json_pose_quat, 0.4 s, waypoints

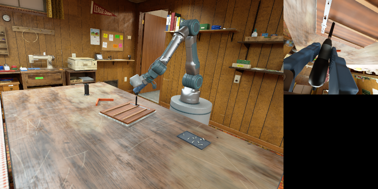R 480 -172 915, 18 -65 -73, 96 29 -2, 31. Base. Camera 1193 682 1213, -64 -71 -28, -75 66 7
{"arm": {"position": [0.480, -0.172, 0.915], "rotation": [0.288, 0.551, 0.750, -0.225], "gripper": 0.031}, "base": [0.000, 0.000, 0.000]}

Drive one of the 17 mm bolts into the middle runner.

{"arm": {"position": [0.482, -0.171, 0.912], "rotation": [0.289, 0.551, 0.750, -0.226], "gripper": 0.021}}
